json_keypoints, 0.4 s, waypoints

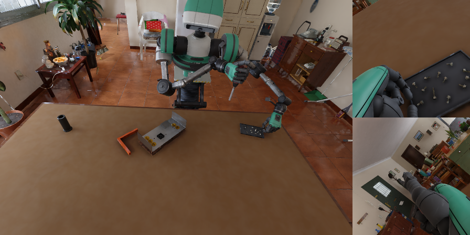R 462 216 1190, 33 94 7, 94 -33 10, 0, tips 66 94 79, 22 41 74, 5 35 64, -11 35 65, -29 45 73. L 433 456 777, -11 -24 -97, -97 25 5, 2, tips 17 -34 107, 18 -59 108, 6 -43 74, -10 -40 66, -21 -39 59. Base. Camera 1157 -175 1515, -74 5 -68, 1 100 7
{"right": {"points": [422.9, 102.9, 1181.3, 452.8, 219.3, 1188.9, 471.6, 212.7, 1190.9], "thumb": [66.1, 94.4, 79.5], "index": [21.6, 41.1, 73.7], "middle": [5.0, 34.7, 64.3], "ring": [-11.3, 34.6, 65.0], "little": [-28.9, 45.1, 73.3]}, "left": {"points": [446.9, 484.6, 892.6, 422.4, 459.1, 777.4, 443.9, 453.5, 776.2], "thumb": [17.3, -34.1, 106.5], "index": [18.2, -59.3, 107.8], "middle": [6.1, -43.3, 74.4], "ring": [-9.7, -40.4, 66.0], "little": [-21.2, -39.4, 59.3]}, "base": [0.0, 0.0, 0.000]}

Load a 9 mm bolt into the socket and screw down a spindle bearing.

{"right": {"points": [422.7, 102.9, 1182.2, 452.6, 219.3, 1189.3, 471.4, 212.6, 1191.3], "thumb": [64.0, 95.3, 79.7], "index": [21.7, 41.4, 69.9], "middle": [5.0, 36.0, 60.8], "ring": [-11.4, 35.1, 62.8], "little": [-28.9, 44.8, 71.8]}, "left": {"points": [445.7, 476.9, 879.7, 421.4, 451.5, 764.4, 442.8, 445.9, 763.3], "thumb": [17.2, -34.2, 106.5], "index": [18.0, -59.3, 107.7], "middle": [5.7, -43.5, 74.1], "ring": [-9.7, -40.4, 65.5], "little": [-20.9, -39.5, 59.0]}, "base": [0.0, 0.1, 0.000]}
